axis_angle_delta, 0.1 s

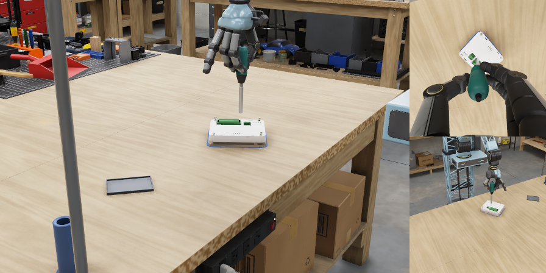R 709 -18 226, -1 0 -100, 20 98 0, 22, tips 0 -24 174, 30 12 177, 0 22 177, -30 99 175. Camera -187 1253 602, 59 -72 -36, -78 -63 -1

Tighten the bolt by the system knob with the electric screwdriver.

position: -0.8 -4.5 -0.3; rotation: 0.00 -0.02 -1.00 4.1; gripper: 0.7; thumb: 0.0 2.8 -1.3; index: 0.0 -2.1 -1.0; middle: 0.0 -2.4 -0.9; ring: 0.0 0.0 0.0
